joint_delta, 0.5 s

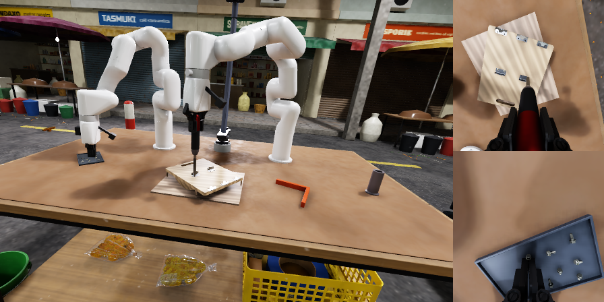R joints -38 2 -6 155 -3 19 -151, 312 -580 28, 2 -5 -100, 94 33 0, 2. L joints 47 15 -5 96 0 69 110, 470 -39 240, 2 0 -100, 93 -36 2, 30. Camera 1171 141 391, -94 -9 -32, -12 99 7

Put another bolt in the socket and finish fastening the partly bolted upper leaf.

R500502500501500498500498 L500502500505500493500486
